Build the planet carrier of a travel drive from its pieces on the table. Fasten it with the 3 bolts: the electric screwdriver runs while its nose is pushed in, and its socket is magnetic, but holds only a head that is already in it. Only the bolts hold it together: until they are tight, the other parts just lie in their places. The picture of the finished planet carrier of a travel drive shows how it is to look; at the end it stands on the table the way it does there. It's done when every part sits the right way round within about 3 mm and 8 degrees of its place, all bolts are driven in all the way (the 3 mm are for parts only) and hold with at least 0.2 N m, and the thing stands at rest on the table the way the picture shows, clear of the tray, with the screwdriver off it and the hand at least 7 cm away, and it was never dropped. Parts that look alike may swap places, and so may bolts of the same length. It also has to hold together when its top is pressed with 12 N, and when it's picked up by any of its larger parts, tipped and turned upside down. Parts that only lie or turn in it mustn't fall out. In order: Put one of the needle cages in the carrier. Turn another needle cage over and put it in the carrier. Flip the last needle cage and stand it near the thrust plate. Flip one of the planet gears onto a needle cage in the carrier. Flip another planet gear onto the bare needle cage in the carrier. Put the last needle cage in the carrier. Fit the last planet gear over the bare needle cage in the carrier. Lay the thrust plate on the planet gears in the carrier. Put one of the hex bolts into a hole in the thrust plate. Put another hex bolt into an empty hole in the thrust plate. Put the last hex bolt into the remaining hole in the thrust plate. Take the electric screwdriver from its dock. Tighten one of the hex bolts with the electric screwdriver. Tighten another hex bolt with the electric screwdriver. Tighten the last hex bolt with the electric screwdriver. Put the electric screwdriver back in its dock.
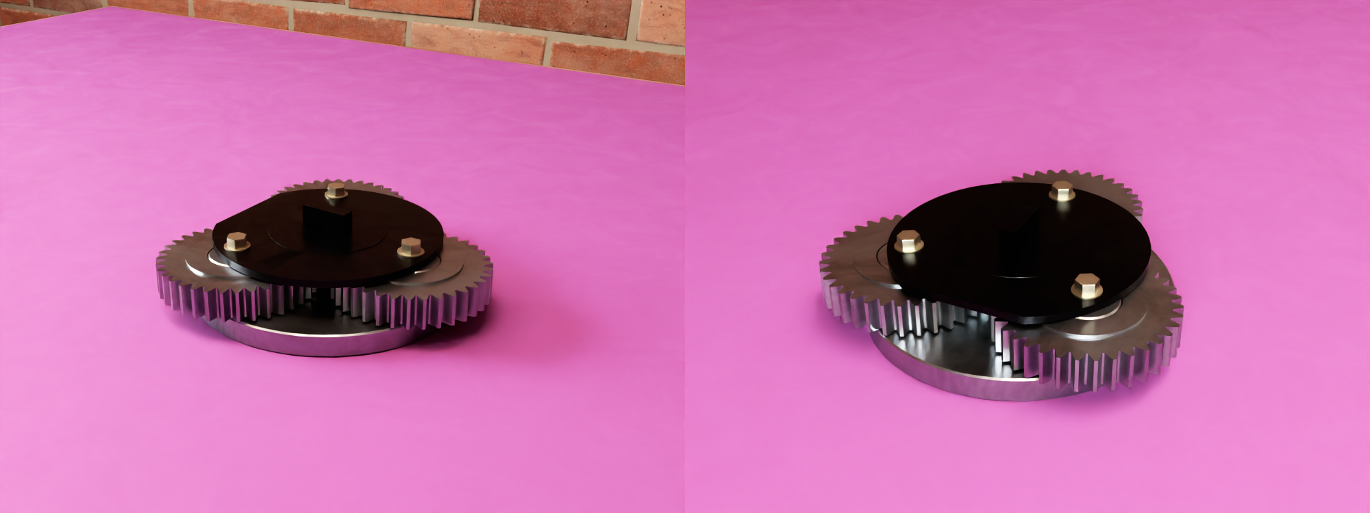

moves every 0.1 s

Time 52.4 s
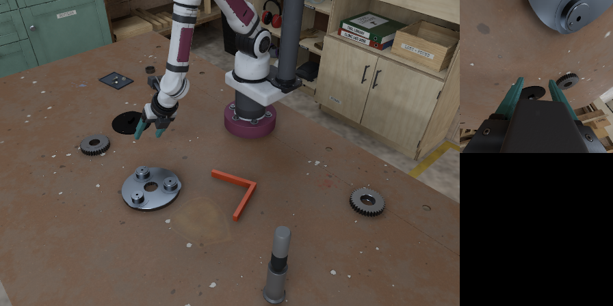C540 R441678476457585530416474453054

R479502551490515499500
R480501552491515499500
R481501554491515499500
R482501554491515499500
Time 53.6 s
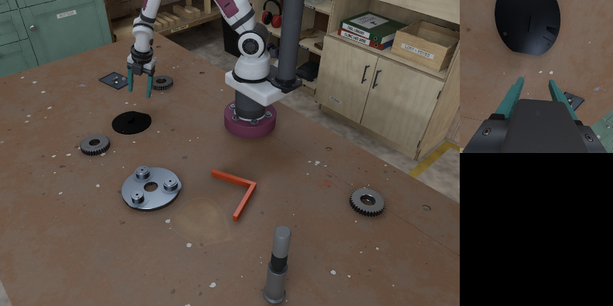C540 R423680541480597513406477524054

R491500553494516496500
R493498555495516496500
R495498556495516496500
R496499558495516496500
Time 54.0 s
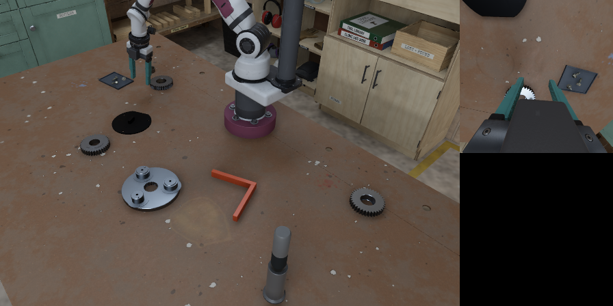C540 R421679560487599508412485544054

R497500558495516496500
R499501557496516495500
R500501555497516495500
R501501554497516495500
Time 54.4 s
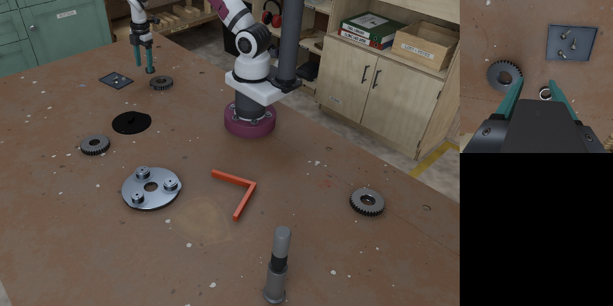C540 R421679586496600502425496566054

R502502546497513496500
R502505535498510497500
R501505521500506498500
R500504511501503499500
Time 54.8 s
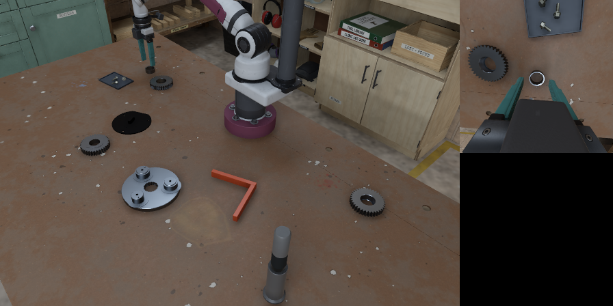C540 R422681599500600499434501575054

R499503503
hold
hold
hold
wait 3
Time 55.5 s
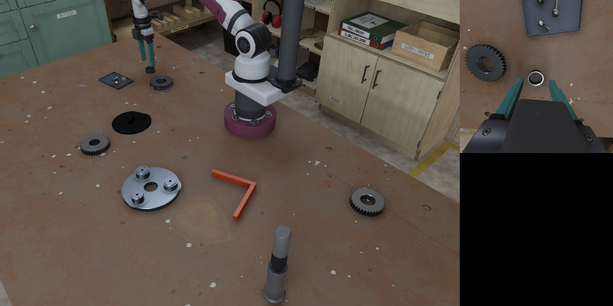C540 R422681599500600500434500575054

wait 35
R500500500498500502500
R500501500495500505500
R500503500490500511500
R500503500486500516500
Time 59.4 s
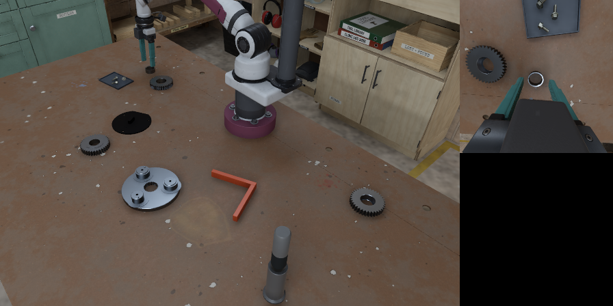C540 R422682599496600495434501575054

R500503500481500521500
R500503500478500524500
R499504500478500525500
R499505500480501524500
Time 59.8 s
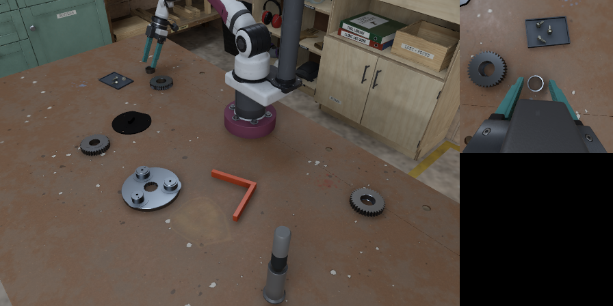C540 R422683599463587466434501575054

R500506499485501519500
R501507499490500513500
R501509500494500507500
R501509500
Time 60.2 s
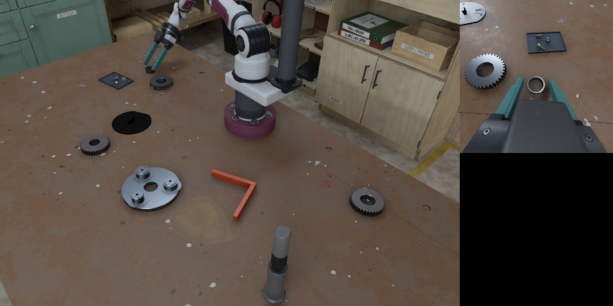C540 R422686599447571454434500575054

R500507500
R499505499500500500460
R499503500500500500460
R500501500500500500460
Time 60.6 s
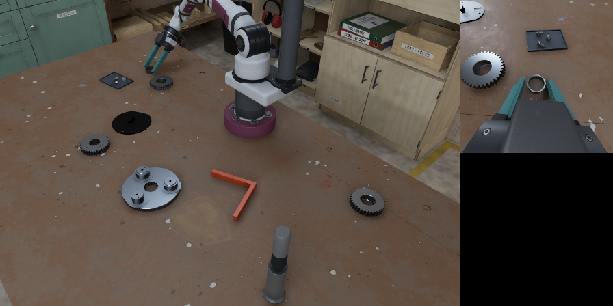C540 R422688599447571453434500575041

R500500500500500500460
hold
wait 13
R500499500
R501498500501500500500
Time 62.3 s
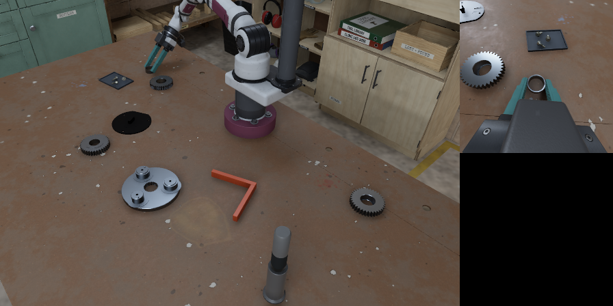C540 R422688599447571453434500575037

R500497500504500497500
R499496500507500493500
R499496500513499487500
R500497500518499482500
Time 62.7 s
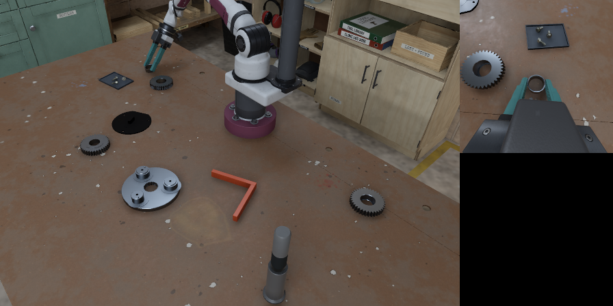C540 R422687599457582464434498575037

R501498500523498477500
R502499500525498475500
R501499500526498474500
R501498501526498474500
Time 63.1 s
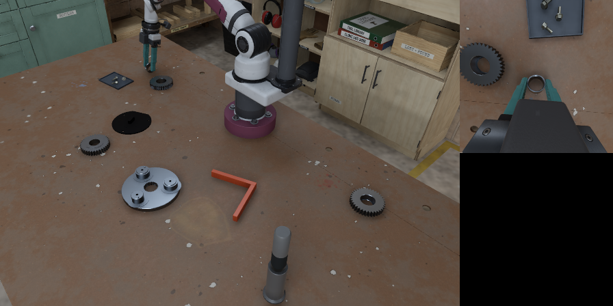C540 R422687598490599494431497572037

R501498501527498473500
R501498501527498473500
R501498502526498473500
R500498502526498473500
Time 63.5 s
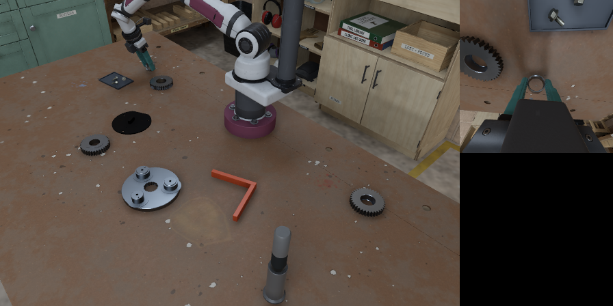C540 R422686599526592529428499569037

R500499502524499476500
R500501501520499480500
R500503500514500486500
R500504499508500491500
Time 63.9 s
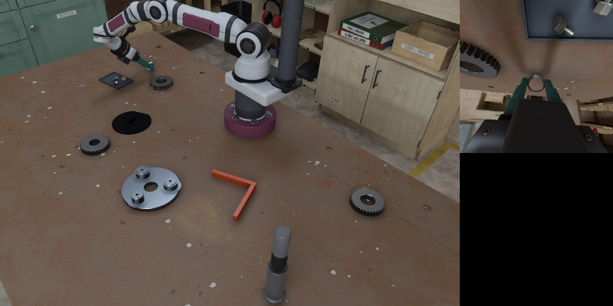C540 R422687599547573550427500568037

R501504500504500496500
R501503500
R501502500500500499514
R500501500500500499509
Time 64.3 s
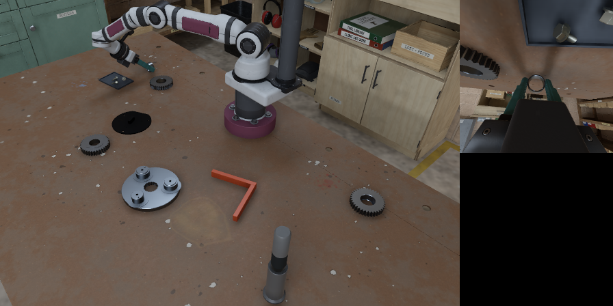C540 R422688599549571552427501568037

R500501500500500500500
hold
R500500500498500502500
R500500500495500505500
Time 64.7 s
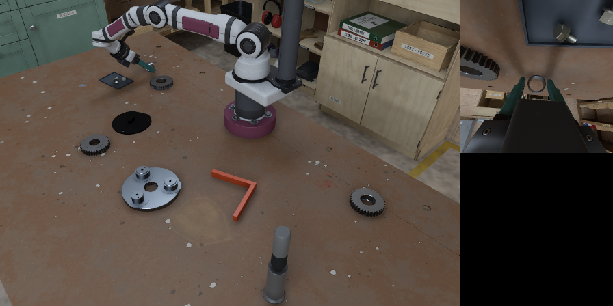C540 R422688599547572551427501568046

R500500500489500510500
R500499500482500516500
R501499501476500521500
R501498501472500524500
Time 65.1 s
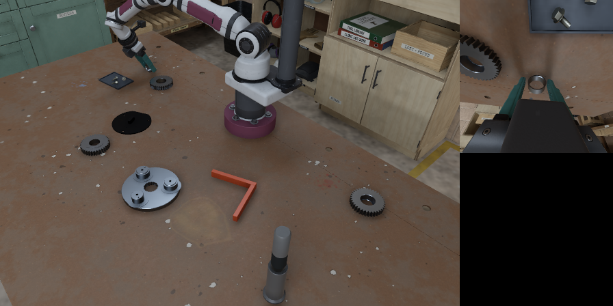C540 R423688599531589533426501568046

R501498500471500526500
R501498500470500527500
R500499501470500527500
R499500501470500527500
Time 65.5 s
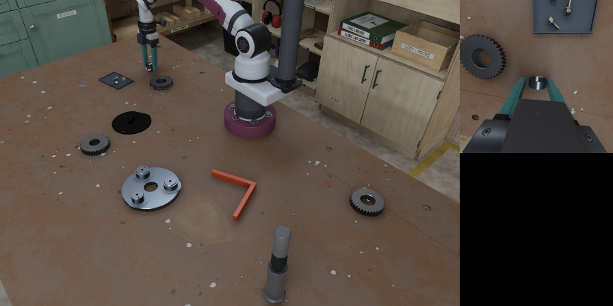C540 R423687599491599488426501567046

R499501501471500527500
R499501500472500526500
R499500500476500523500
R499500500480500519500
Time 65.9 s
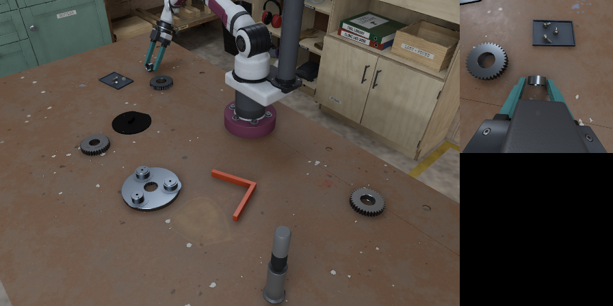C540 R423687600460581456426500567046

R500500501486500513500
R500500500492500508500
R499500500496501504460
R500500500498501502460
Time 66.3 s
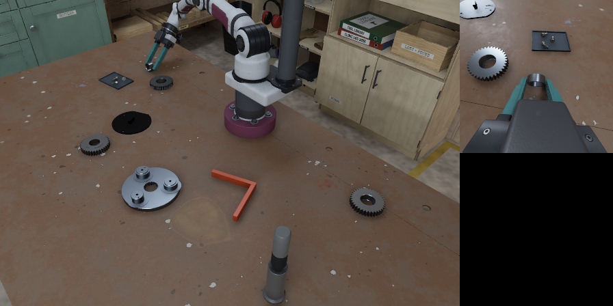C540 R423687600452571448426500568038

R500500500499500501460
hold
hold
hold
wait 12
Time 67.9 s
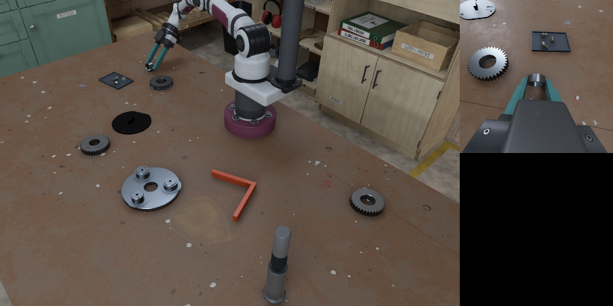C540 R423687600452570448426500567037

R500498499
R500495498500500499500
R498490496500501496500
R496486493499503492500
